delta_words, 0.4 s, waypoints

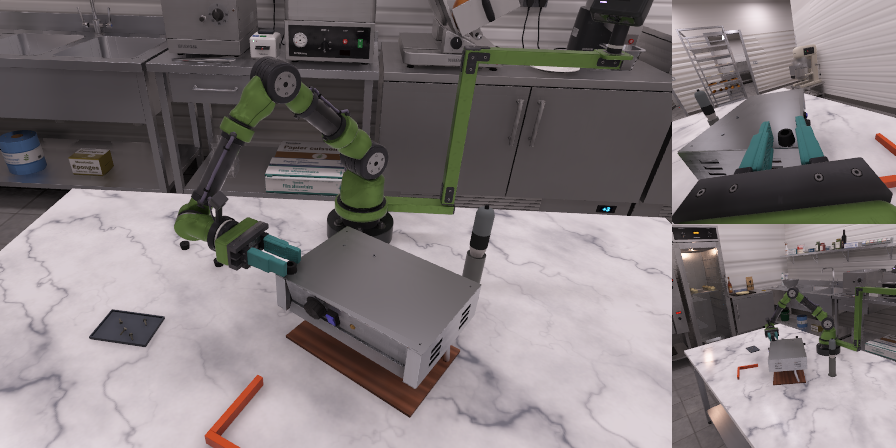R -75 488 655, 87 4 -49, -49 1 -87, 33. Camera 666, 1 53 85, 100 -2 0

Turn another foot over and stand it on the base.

R left 2 up 67 away 46 tipaway 22 ccw 7 tipleft 6 open 7
